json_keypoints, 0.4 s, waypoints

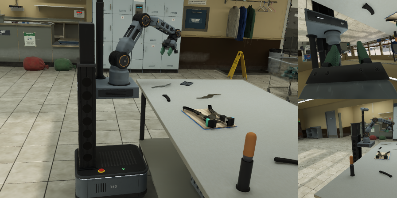R 416 116 268, -51 -49 -70, 69 -73 1, 49. Base. Camera -241 -1967 567, 24 93 -29, 97 -24 5
{"arm": {"points": [477.5, 174.8, 352.9, 392.5, 140.7, 267.9, 440.0, 90.5, 268.6]}, "base": [0.0, 0.0, 0.000]}

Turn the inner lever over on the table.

{"arm": {"points": [472.4, 188.8, 353.0, 388.3, 152.5, 268.0, 437.1, 103.6, 268.8]}}
